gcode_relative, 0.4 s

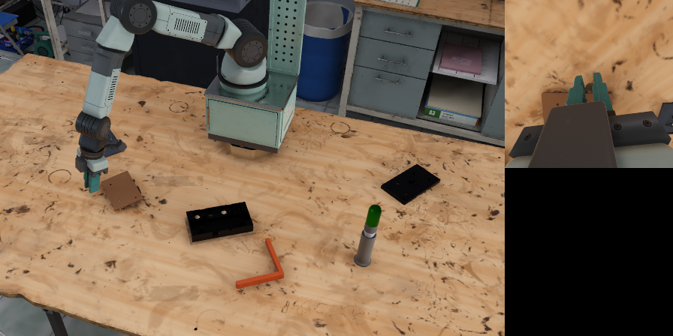R 426 -368 54, 12 -15 -98, -50 -87 7, 16. Camera 1398 423 1161, -72 -21 -66, -30 95 3

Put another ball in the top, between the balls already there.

G91 G1 X-7.0 Y88.8 Z14.3 A2.1 B1.2 C25.4 S12.6
